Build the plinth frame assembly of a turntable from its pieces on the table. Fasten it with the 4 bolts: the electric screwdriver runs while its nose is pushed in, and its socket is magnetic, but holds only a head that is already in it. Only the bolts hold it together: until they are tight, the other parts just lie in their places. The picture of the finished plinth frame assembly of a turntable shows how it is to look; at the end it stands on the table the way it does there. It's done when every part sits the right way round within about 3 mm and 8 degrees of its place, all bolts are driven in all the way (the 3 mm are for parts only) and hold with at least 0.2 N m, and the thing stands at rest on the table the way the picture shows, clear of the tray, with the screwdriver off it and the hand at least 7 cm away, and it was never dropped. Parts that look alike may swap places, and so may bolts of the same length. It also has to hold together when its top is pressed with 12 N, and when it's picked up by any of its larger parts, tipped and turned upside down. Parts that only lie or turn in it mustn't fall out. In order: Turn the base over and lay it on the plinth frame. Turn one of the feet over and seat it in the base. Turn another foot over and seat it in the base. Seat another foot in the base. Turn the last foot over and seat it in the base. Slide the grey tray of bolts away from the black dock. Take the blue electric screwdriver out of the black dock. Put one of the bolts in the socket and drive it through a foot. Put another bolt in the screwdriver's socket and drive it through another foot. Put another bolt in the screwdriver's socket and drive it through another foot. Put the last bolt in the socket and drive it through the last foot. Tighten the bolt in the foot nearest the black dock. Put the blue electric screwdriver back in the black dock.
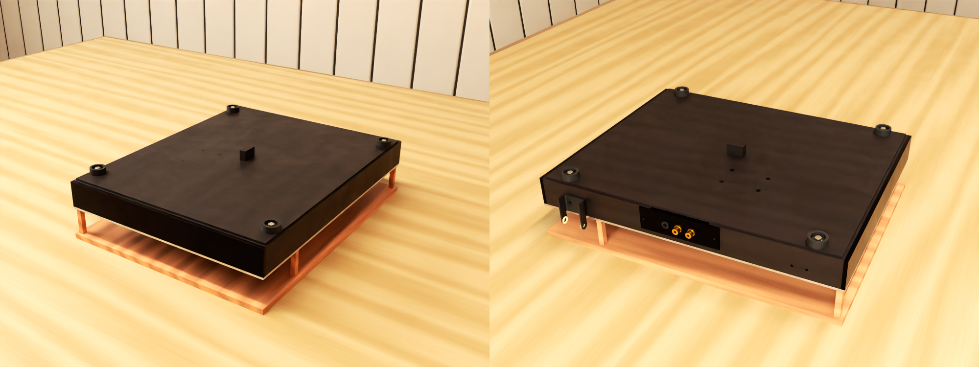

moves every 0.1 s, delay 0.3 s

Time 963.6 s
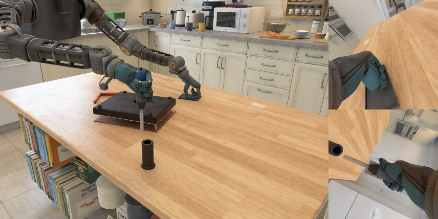C522 R480563430523531408597504525000t563597579i521537581m505531566r489534568e359531489 L533628602498599486408503539000t518460604i519445605m507457571r490460563e441564673

Lt500500502i500500502m500500497r500499497
L497506498m500499498r500499498
L497506498t500499501i500501501r500499499
Lt500498500
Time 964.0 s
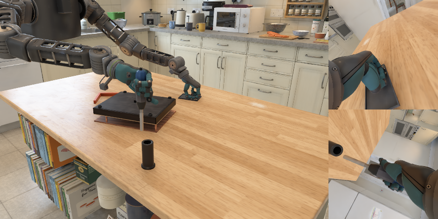C522 R480563430523531408597504525000t563597579i521537581m505531566r489534568e359531489 L533628602497599486408503539000t518459603i519447605m507457567r490459559e441564672

Li500502500m500500499
Lt500497500r500499499
Lt500496499m500499498
Li500503499r500499499
hold
Lr500500499e492508490
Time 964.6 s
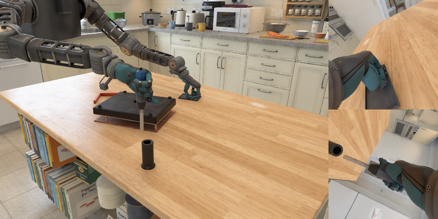C522 R480563430523531408597504525000t563597579i521537581m505531566r489534568e359531489 L533628602497599486408503539000t518459604i519447605m507456565r490458558e441564672

Lm500500499
Lr500500499
hold
L496504498
L499500499500500500500
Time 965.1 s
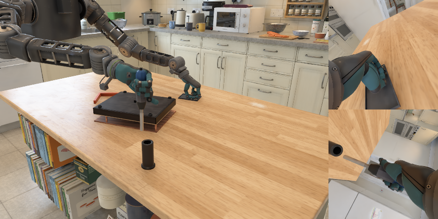C522 R480563430523531408597504525000t563597579i521537581m505531566r489534568e359531489 L533628602497599486408503539000t518459603i519447605m507455563r490457556e440566670

hold
L500501499t501496499
hold
Li501504499
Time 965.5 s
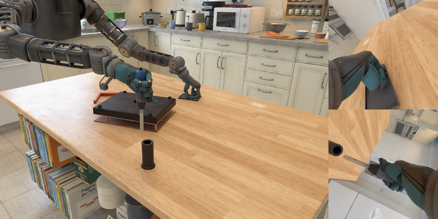C522 R480563430523531408597504525000t563597579i521537581m505531566r489534568e359531489 L533628602497599486408503539000t518459604i519447605m507455563r490457556e440566671

hold
hold
Lt500495498
hold
